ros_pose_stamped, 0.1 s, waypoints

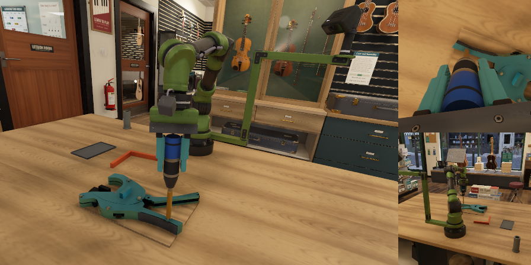R 502 136 180, 12 7 -99, 50 -87 0, 37. Camera 854 318 388, -89 -32 -31, -37 93 9
pose: {position: {x: 0.5023, y: 0.1359, z: 0.1795}, orientation: {x: -0.964, y: -0.259, z: -0.065, w: 0.019}}
gripper: {position: 0.0374}

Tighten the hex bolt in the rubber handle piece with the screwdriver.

pose: {position: {x: 0.5023, y: 0.1359, z: 0.1755}, orientation: {x: -0.964, y: -0.259, z: -0.062, w: 0.023}}
gripper: {position: 0.0010}
